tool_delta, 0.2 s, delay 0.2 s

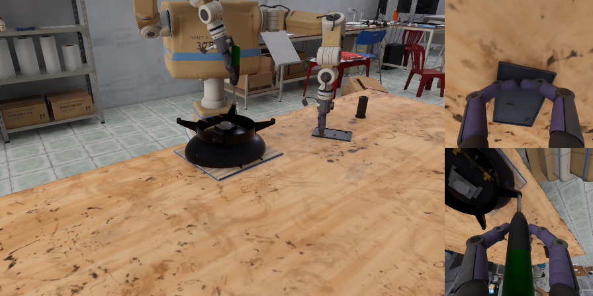R 43 298 1259, 36 93 -5, 14 0 99, 26, tips 0 -22 146, 0 21 146. L 397 536 1258, 0 100 0, 16 0 99, 5, tips 0 11 130, 0 -10 130. Base. Camera 542, 0 43 90, 100 0 0

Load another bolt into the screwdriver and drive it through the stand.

R488499469500500500485t500528487i500462480 L500501506500500500500t500500500i500500500 B500500500
